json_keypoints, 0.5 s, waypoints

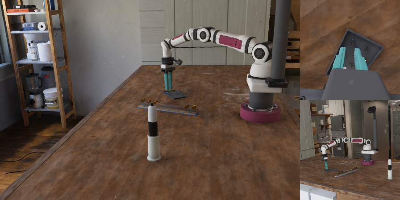R 459 -318 37, -2 5 -100, -56 -83 -3, 18. Camera 206 1356 516, 20 -93 -31, -98 -20 -4
{"arm": {"points": [461.3, -324.0, 156.6, 469.2, -302.7, 37.2, 447.9, -334.2, 36.3]}}

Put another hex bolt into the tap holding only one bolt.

{"arm": {"points": [461.4, -328.0, 149.2, 468.4, -308.7, 29.4, 447.5, -340.6, 29.1]}}
